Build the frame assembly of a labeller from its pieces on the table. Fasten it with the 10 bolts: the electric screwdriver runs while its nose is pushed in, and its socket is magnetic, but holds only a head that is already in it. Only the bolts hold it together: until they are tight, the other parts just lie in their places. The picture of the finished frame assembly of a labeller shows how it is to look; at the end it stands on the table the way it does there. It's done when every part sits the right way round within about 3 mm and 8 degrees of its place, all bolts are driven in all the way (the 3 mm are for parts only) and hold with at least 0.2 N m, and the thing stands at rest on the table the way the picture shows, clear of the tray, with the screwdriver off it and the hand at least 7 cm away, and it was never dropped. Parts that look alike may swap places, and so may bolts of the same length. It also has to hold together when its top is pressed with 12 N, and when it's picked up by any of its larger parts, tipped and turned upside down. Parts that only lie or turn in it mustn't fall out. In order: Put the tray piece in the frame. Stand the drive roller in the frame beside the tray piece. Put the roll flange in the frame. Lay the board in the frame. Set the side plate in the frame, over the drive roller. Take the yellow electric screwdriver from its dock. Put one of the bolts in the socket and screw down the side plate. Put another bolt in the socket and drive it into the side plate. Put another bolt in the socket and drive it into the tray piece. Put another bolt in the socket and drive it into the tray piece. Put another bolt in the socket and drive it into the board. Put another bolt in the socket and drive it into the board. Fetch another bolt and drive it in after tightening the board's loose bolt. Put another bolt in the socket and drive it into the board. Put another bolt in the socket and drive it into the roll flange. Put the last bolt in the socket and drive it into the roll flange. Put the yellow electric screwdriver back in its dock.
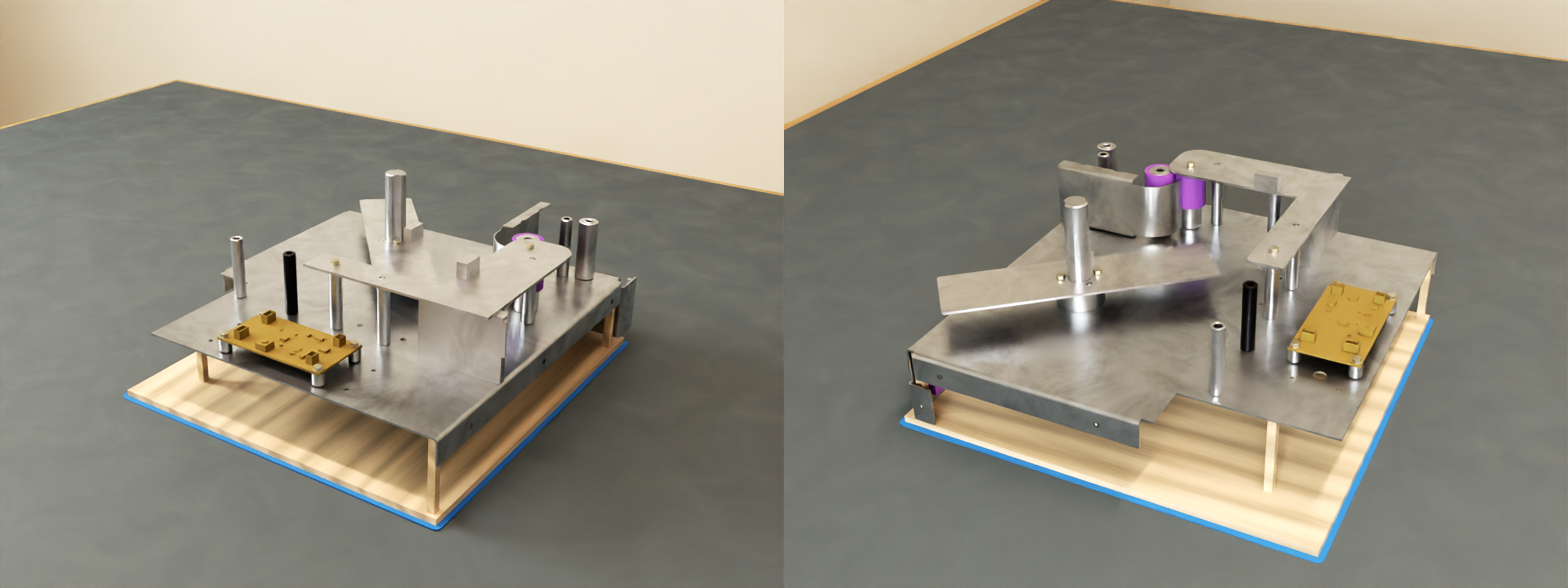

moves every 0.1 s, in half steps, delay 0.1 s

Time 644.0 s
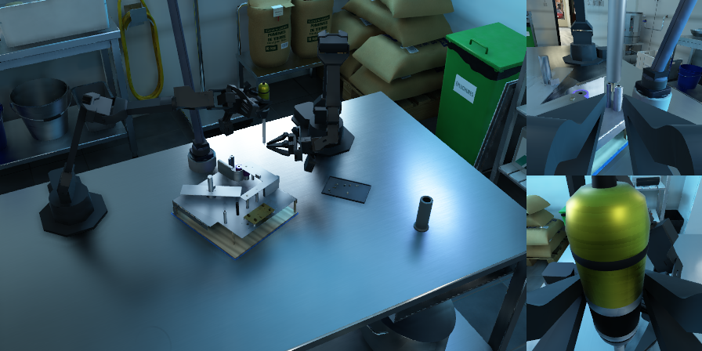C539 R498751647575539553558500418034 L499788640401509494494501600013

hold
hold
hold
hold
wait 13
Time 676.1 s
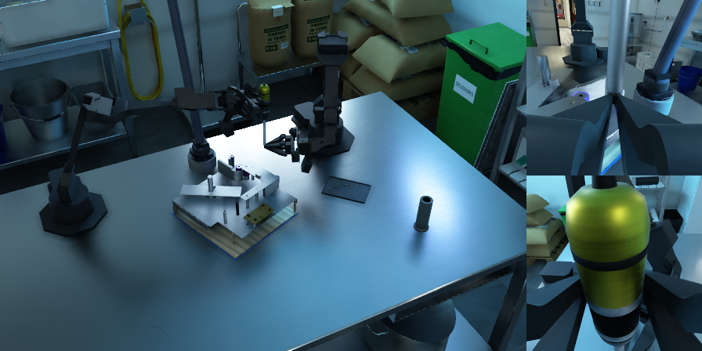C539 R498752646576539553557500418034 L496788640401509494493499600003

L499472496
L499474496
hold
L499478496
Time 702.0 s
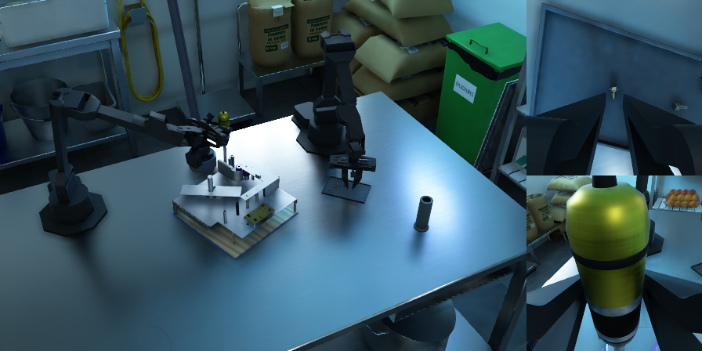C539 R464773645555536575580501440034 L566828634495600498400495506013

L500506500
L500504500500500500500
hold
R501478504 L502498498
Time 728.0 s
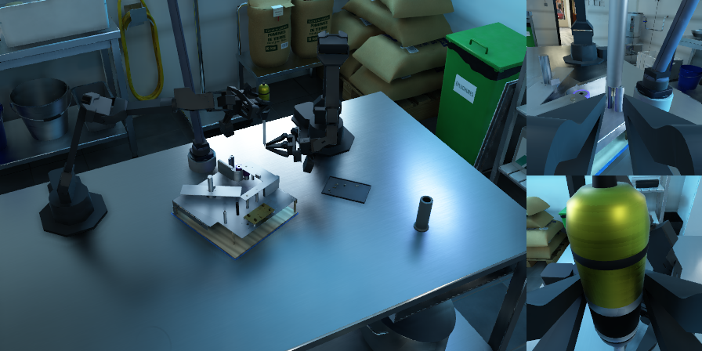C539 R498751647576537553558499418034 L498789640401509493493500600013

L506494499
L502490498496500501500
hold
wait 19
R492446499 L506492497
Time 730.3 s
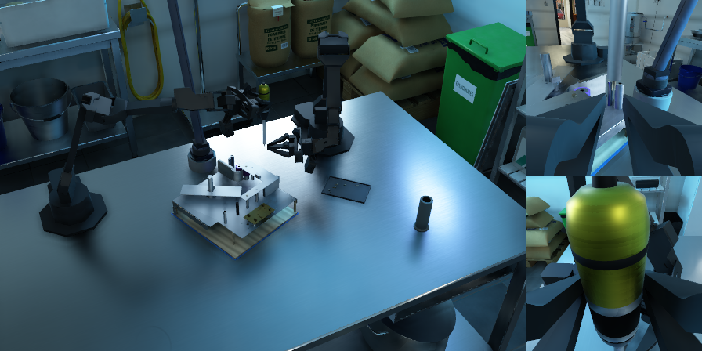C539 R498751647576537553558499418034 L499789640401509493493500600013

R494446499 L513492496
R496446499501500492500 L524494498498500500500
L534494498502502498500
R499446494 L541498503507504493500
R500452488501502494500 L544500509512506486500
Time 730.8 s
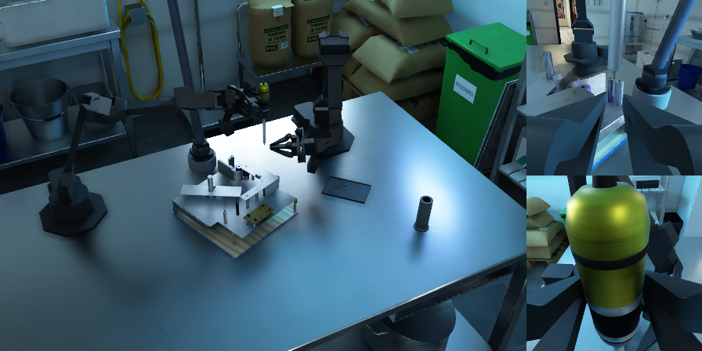C539 R498750647576537553558499418034 L503790640401510494494499600013

R503460471 L543508515518506475500
R506470450 L542516519527506465500
R507488422501502496500 L544528521535504454500
R507504397502502500500 L548540522543500444500
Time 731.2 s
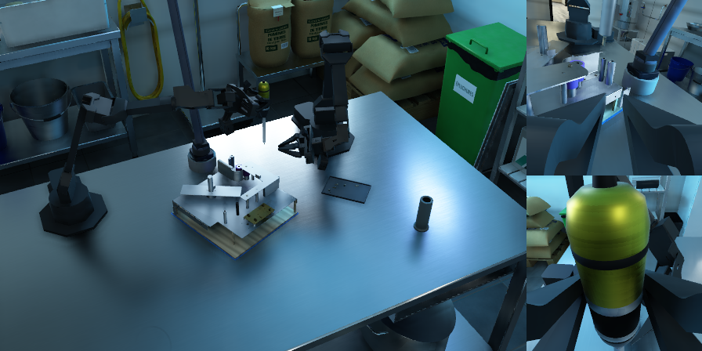C539 R498749643576538553558499419034 L509793643403524500496484599013

R505514375504504501500 L556546519546494435500
R503518362 L565550515545488431500
R498512356 L578552507541480428500
R494506357505504495500 L589552501536472427500
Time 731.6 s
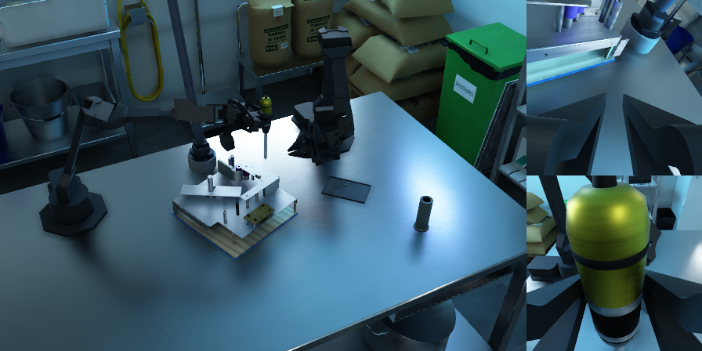C539 R500754624576539552557500418034 L518802647416554509482458589013

R488508372507502495500 L600554493532464426500
R486512395507502493500 L607554486526460425500
R487516425507500493500 L614556479520456426500
R490520453 L621556473514454427500
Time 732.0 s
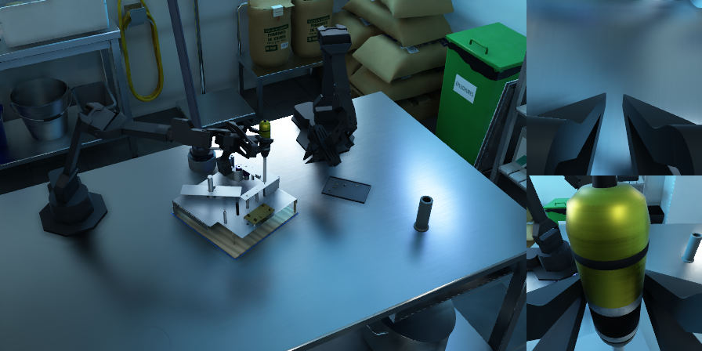C539 R499760603577538551556500417034 L533812648442581510447453571013

R494518479505498493500 L624550467504454428500
R497516496505500493500 L625540462498454431500
R499508506 L613528462492460441500
R502500510 L597514463490466451500
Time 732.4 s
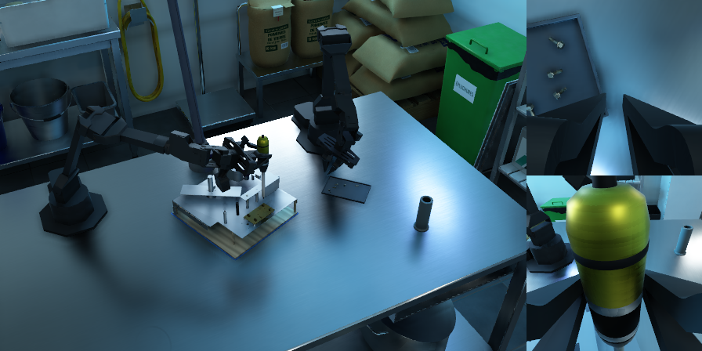C539 R498766599577536552556500417034 L551821644475597504416476549013

L572506470490476463500
R502482510 L549500476492484477500
L526496483
L510494490
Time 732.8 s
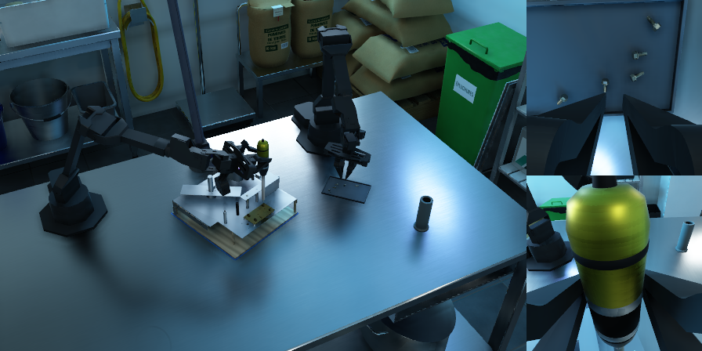C539 R498769599577536552556501417034 L562823641494600499407494537013

L505492493496500499500
hold
L501492494
L501492494496500499500
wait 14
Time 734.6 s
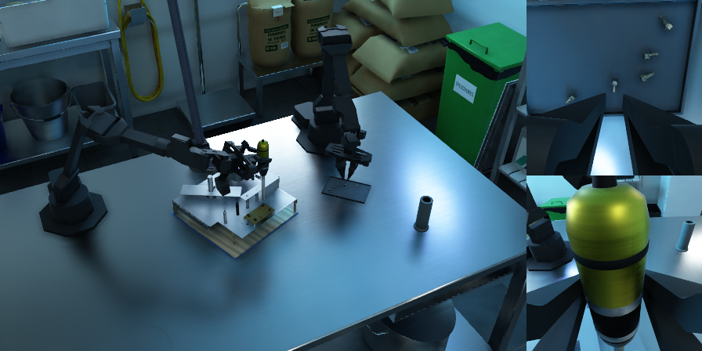C539 R498769600577536552556501417034 L562823641494600499407495537013

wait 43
R499466504 L501496494
R497456505500500490500 L502502498498502498500
R493452507 L500512500500504500500
R493454507 L500518502500506500500
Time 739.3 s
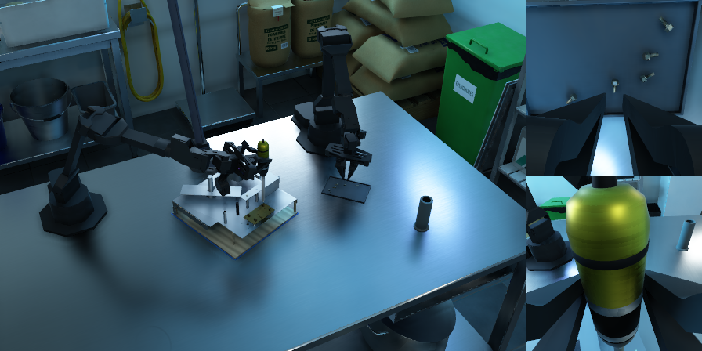C539 R498769600577536552556501417034 L563823641495600498407496538013

R495462509 L502522500500508500500
R497468509499500492500 L502522498
R499474508 L502518498498504500500
R501474506501500494500 L502514498
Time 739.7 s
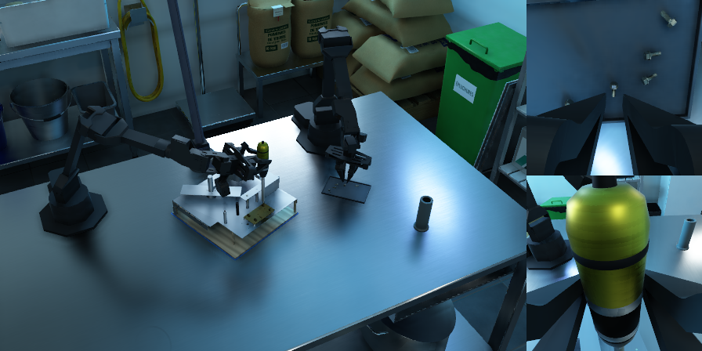C539 R498771600577536552556501417034 L563827641495600499409496541013

L502510500
L502508500
hold
hold
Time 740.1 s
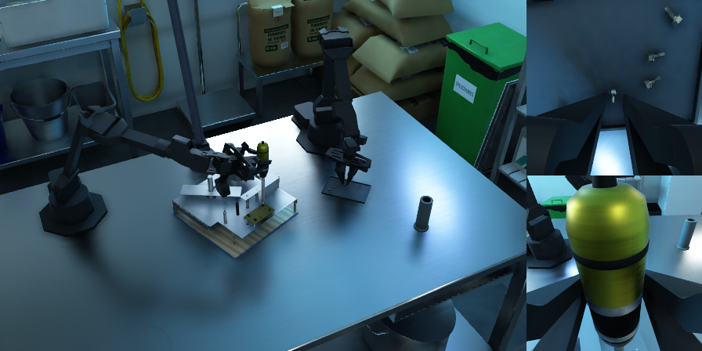C539 R498771600577536553556501417034 L563829641494600499409496542013

L501500496
L501496494498500498500
L503494491
hold
hold
L503494491496500499500
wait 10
L501494492498500498487
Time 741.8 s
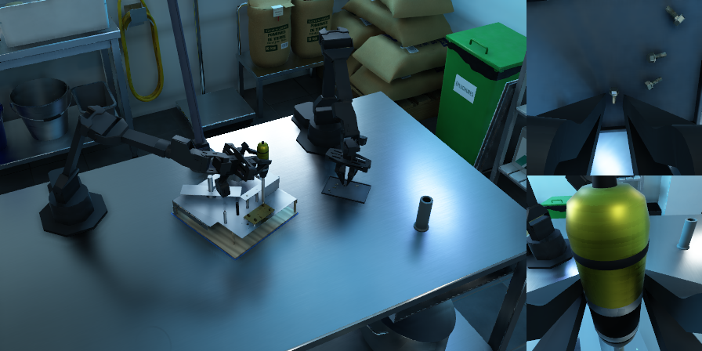C539 R498771600577536553556501417034 L563829641495600498409496542013

R501470504
R501472504
hold
hold
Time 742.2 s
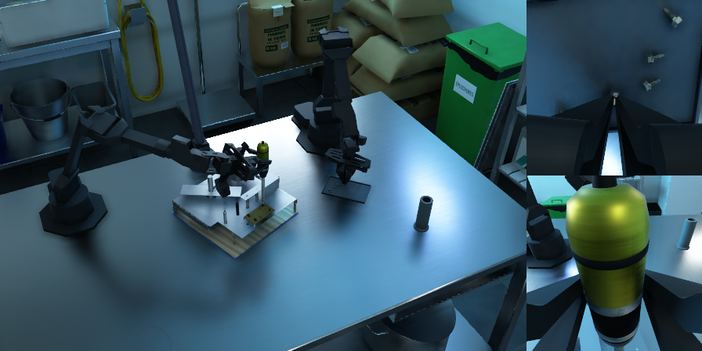C539 R498771600577536553556501417034 L562829641495600499409496542002

R501474506
hold
R501476506501500494500
R501478506
hold
R501480504
R501482504
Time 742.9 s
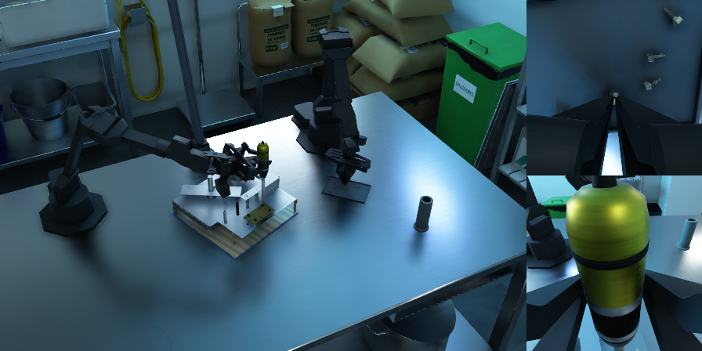C539 R498771601577536553556501417034 L562829641495600499409496542002

R501484504
R503484504
R503484504
hold
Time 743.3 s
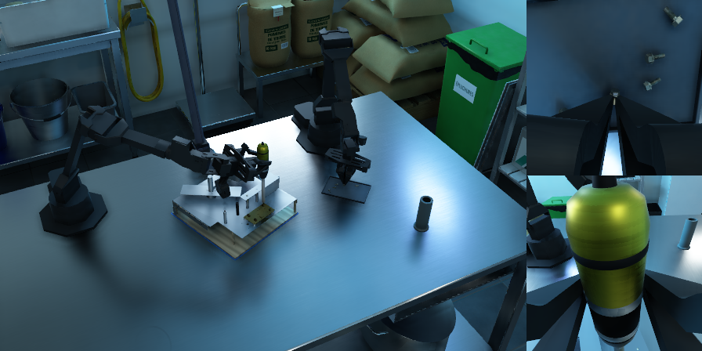C539 R498772601577535553556501417034 L562829641495600499409496542002

hold
hold
hold
hold
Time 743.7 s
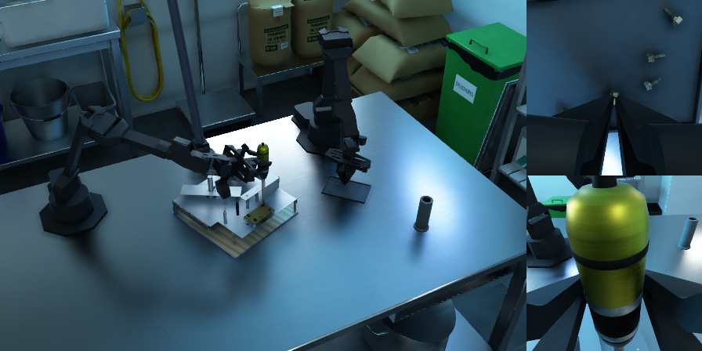C539 R498773601577536553556501417034 L562829641495600499409496542002

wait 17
R500482502
R500488502501500496500 L503494493
R502498502502500498500
R502506502500500500500
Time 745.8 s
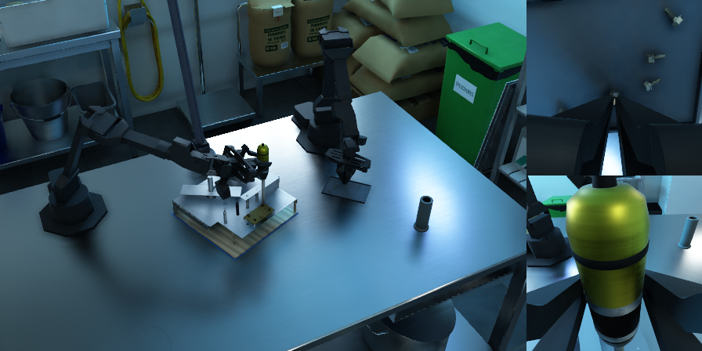C539 R498773601577535553557500418034 L563829641495600499409496542002

R500512500500500502500
R500518500
R500520500499500504500
hold
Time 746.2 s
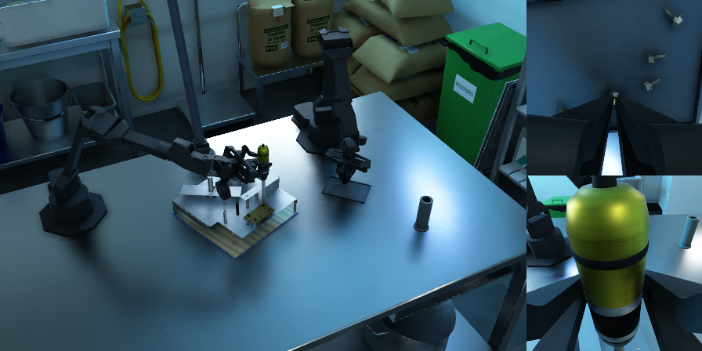C539 R498774601577535553557501418034 L563829641495600499409496542002

R500518500
hold
hold
hold
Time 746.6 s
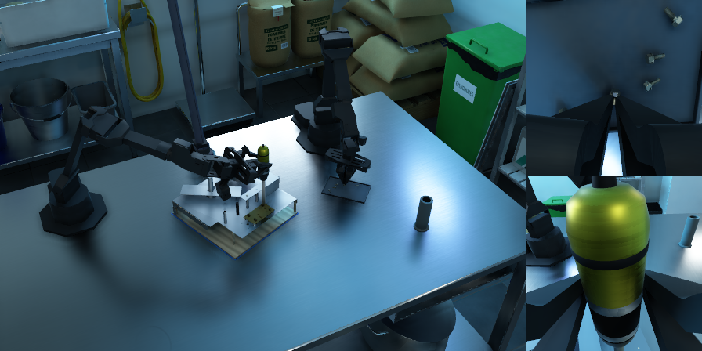C539 R498774601577535553557501418034 L563829641495600499409496542002

hold
hold
hold
hold
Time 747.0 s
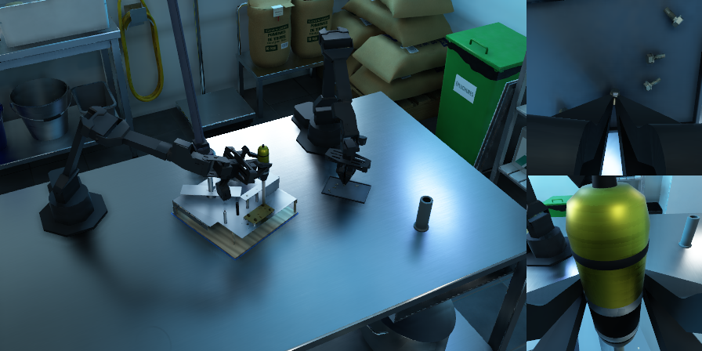C539 R498774601577535553557501418034 L563829641495600499409496542002

hold
hold
hold
R500512498498500502500
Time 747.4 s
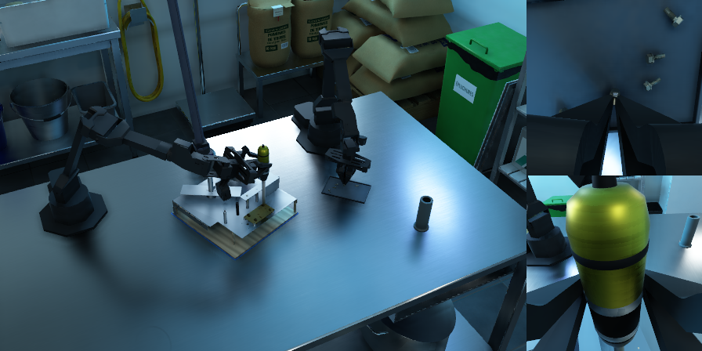C539 R498774601577536553557501418034 L563829641495600499409496542002

R500502500498500500500
R500484500497500496500
R498456500497500492500
R494434501496500489500
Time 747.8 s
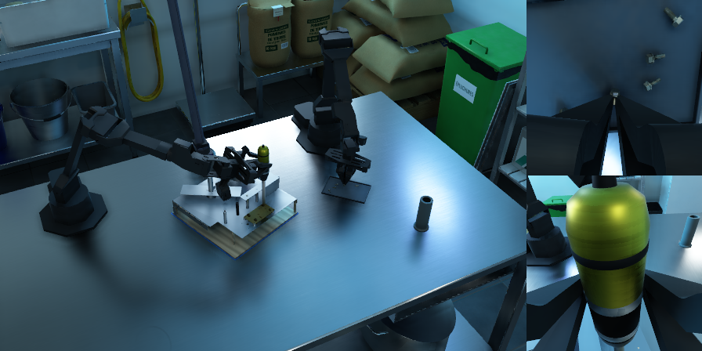C539 R498774601577535553557501418034 L563829641495600499409496542002

R494422503496500487500
R492418503495498485500
R494420501498500486500
R494428501
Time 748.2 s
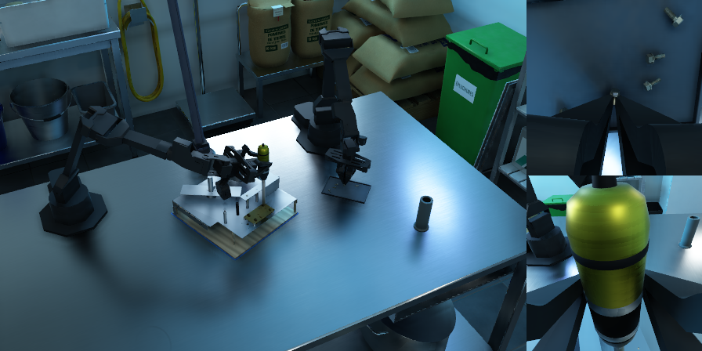C539 R498774601577536553557500418034 L563829641495600499409496542002

R494442499502502489500
R496454499503502491500
R496458499
hold
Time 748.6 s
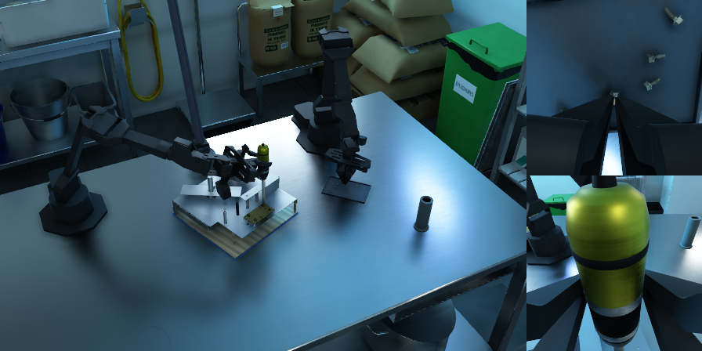C539 R498774601577536553557500418034 L563829641495600499409496542002

R498456498
R498454498
hold
hold
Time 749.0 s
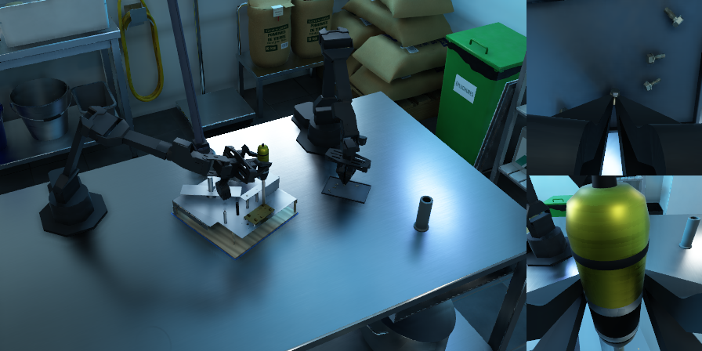C539 R498774601577536553557500418034 L563829641495600499409496542002

hold
hold
hold
hold
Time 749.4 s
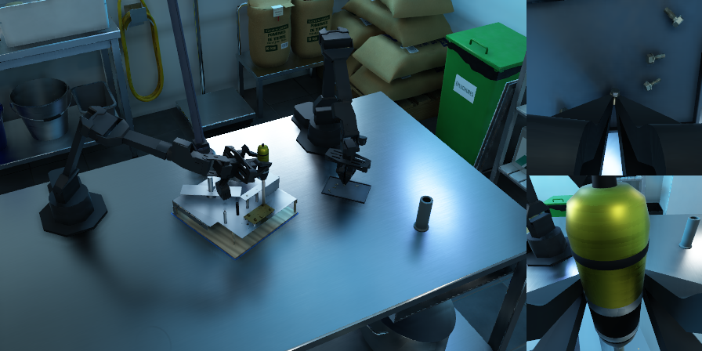C539 R498774601577536553557500418034 L563829641495600499409496542002

hold
hold
hold
hold
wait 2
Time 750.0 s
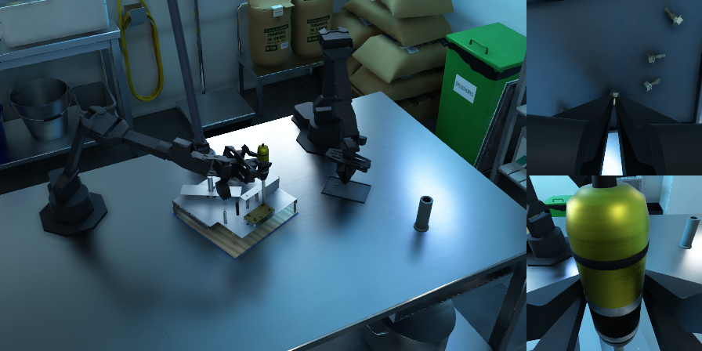C539 R498774601577536553557500418034 L563829641495600499409496542002

hold
hold
hold
hold
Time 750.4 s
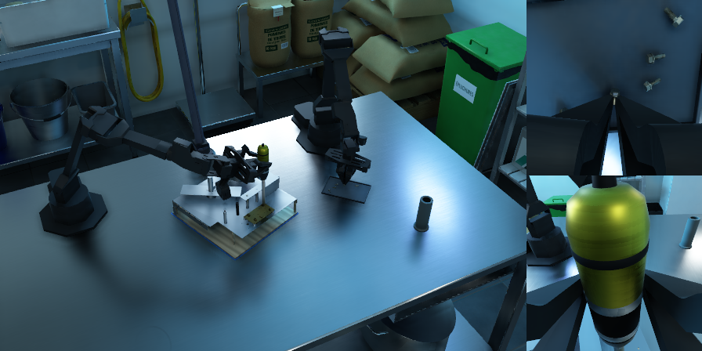C539 R498774601577536553557500418034 L563829641495600499409496542002

hold
hold
hold
hold
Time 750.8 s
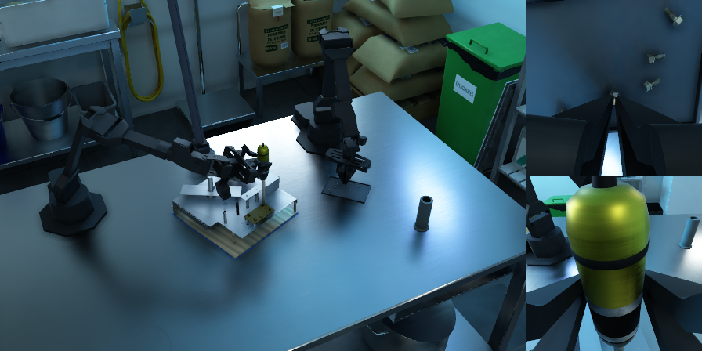C539 R498774601577536553557500418034 L563829641495600499409496542002

hold
hold
hold
hold
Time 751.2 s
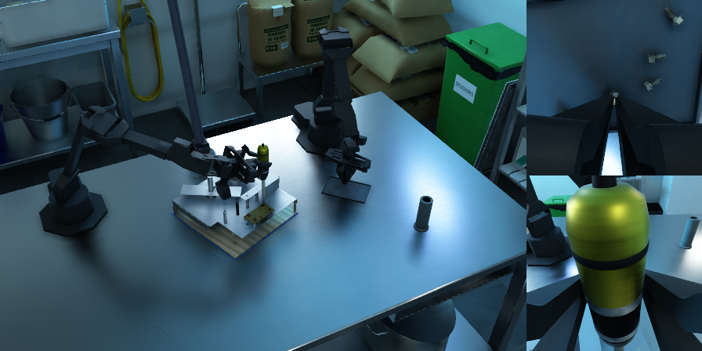C539 R498774601577536553557500418034 L563829641495600499409496542002

hold
hold
hold
hold
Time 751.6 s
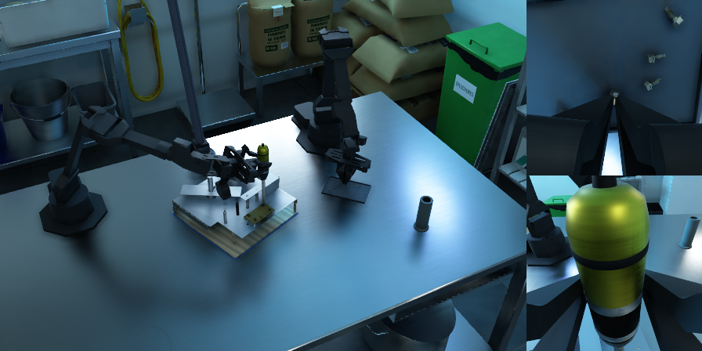C539 R498774601577536553557500418034 L563829641495600499409496542002

hold
hold
hold
hold
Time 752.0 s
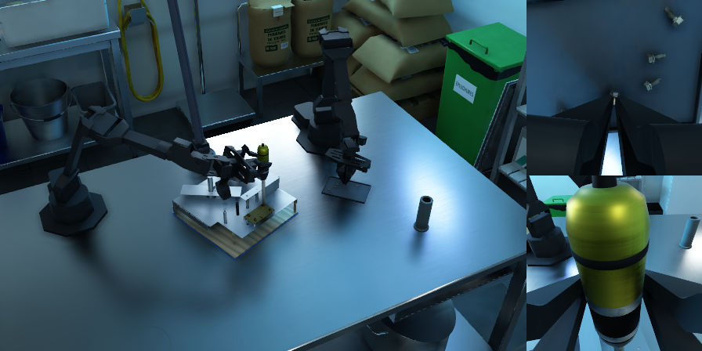C539 R498774601577536553557500418034 L563829641495600499409496542002

hold
hold
hold
hold
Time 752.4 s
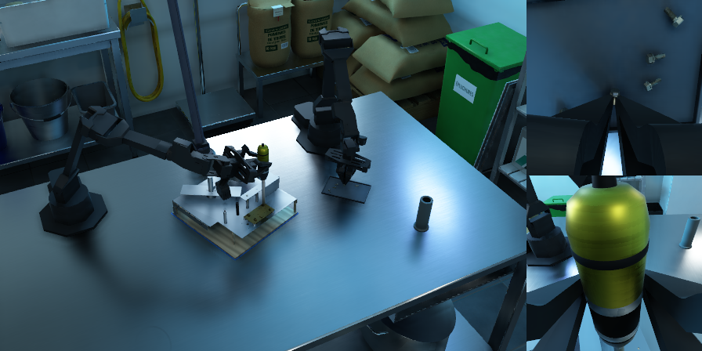C539 R498774601577536553557500418034 L563829641495600499409496542002

hold
hold
hold
hold
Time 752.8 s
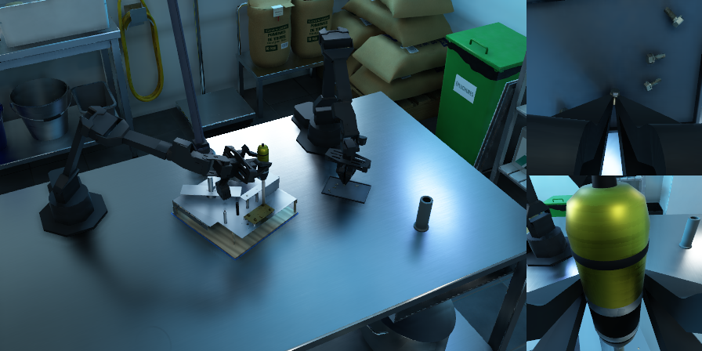C539 R498774601577536553557500418034 L563829641495600499409496542002

hold
hold
hold
hold
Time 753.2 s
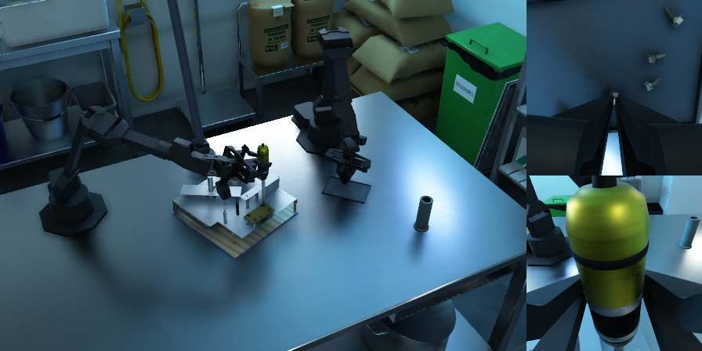C539 R498774601577536553557500418034 L563829641495600499409496542002

hold
L503494493
hold
hold
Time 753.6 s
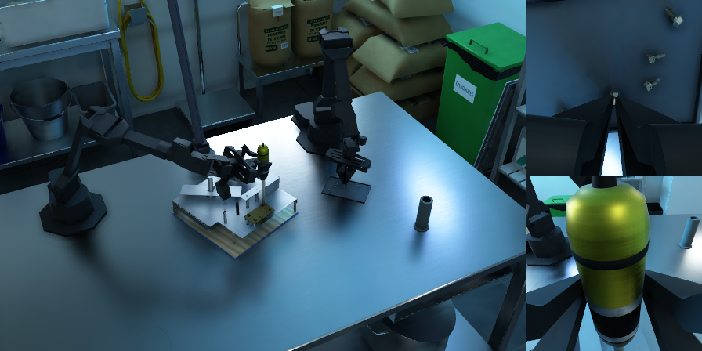C539 R498774601577536553557500418034 L563829641495600499409496542002

R498446500498500490500 L503490491
R496428501498500486500 L502482489494500499500
R494414503497500484500 L500474488
R494406501 L498466486494502501500
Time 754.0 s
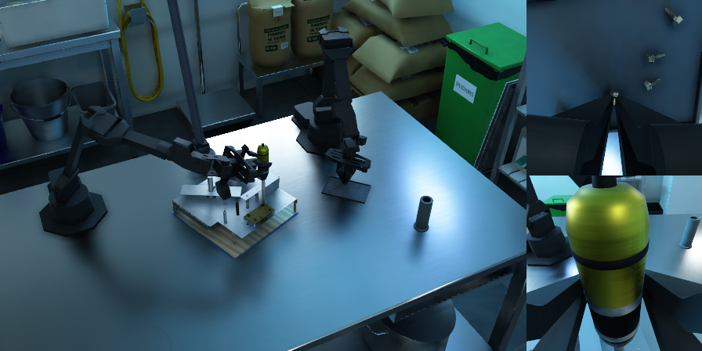C539 R498774601577536553557500418034 L562829641495600499409496542002

R492396501 L488462490495506505500
R492384501497502484500 L475462494498510513500
R493378505 L456468503501516520500
R492372512 L437478513507522531500
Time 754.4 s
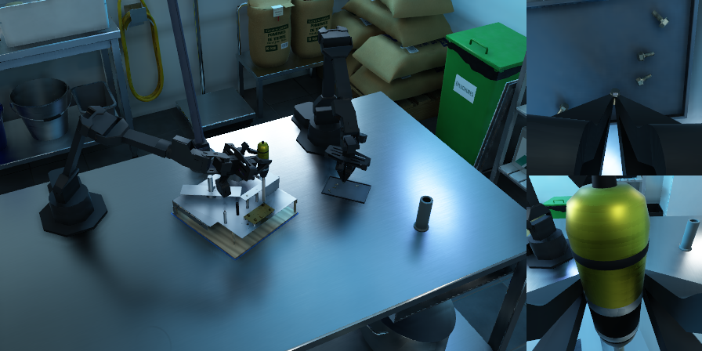C539 R498770601577536553557500418034 L560825642491600500411492545002

R492370526496500487500 L417484522509530543500
R494368546494498487500 L396486530509538555500
R494370572494498487500 L382484532505542564500
R494372596494498487500 L375474527498542571500
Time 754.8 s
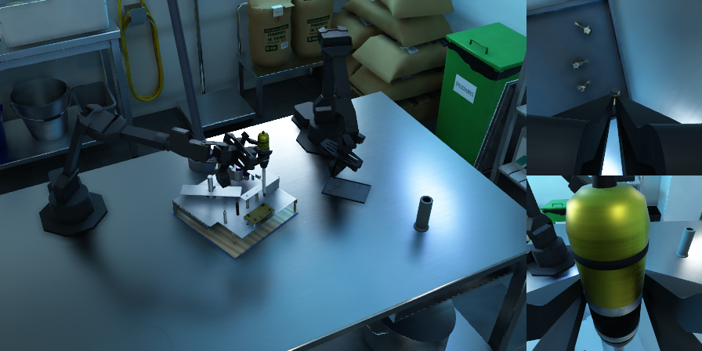C539 R498761603577537552556500417034 L547824646469595509426470560002

R492376619494498487500 L375462519491540577500
R493378635 L378450509483534578500
R490380642 L384440499473530580500
R485380638499500482500 L393430490465524579500
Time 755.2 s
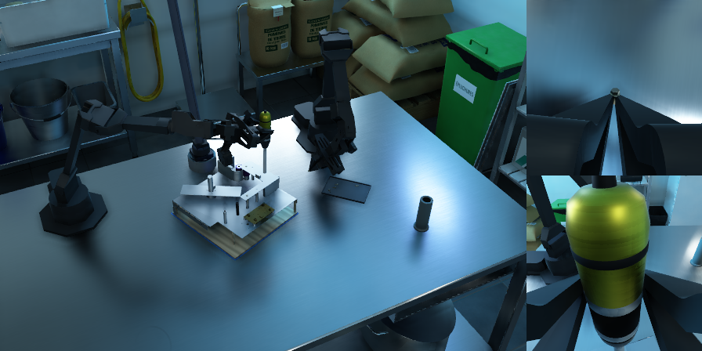C539 R499754621576539552556500417034 L528818649437576515459450577002

R479382625501500480500 L404424482458520578500
R475390604503500479500 L414418472454512575500
R475406577 L425416466449506572500
R476426553503500483500 L436414460445500568500
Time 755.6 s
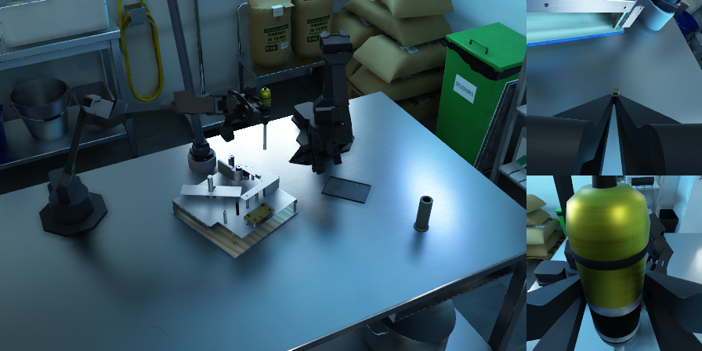C539 R499749641576538553557499418034 L513807646412547510490461591002

R479442530 L448418456445494560500
R482452511 L458426456448490551500
R484452503504500487500 L463440462458488540500
R486444498 L464454470468490528500
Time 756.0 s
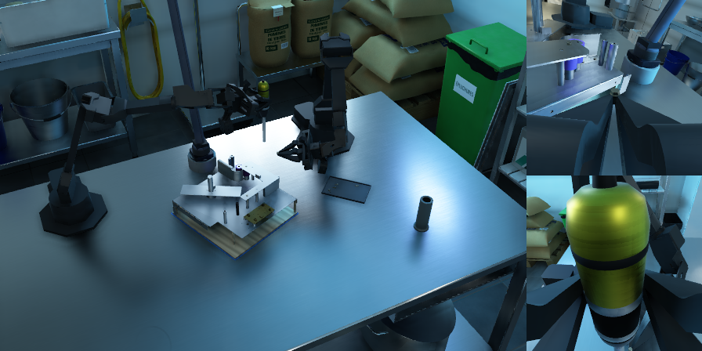C539 R498750647576538553558498418034 L505795640402518498496489599002

R485442496 L462466480481492517500
R491448493504502489500 L464476490488494510500
R493450493503502491500 L467482496
L473488498496498501500
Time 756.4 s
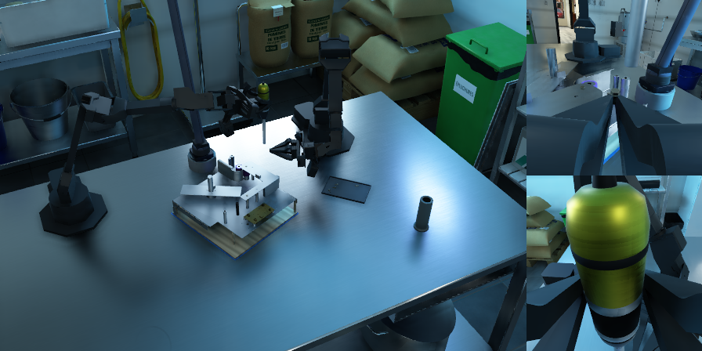C539 R498751647576537554558499419034 L500791637401508493493499600002

L480488499
L486488500
hold
L496488499
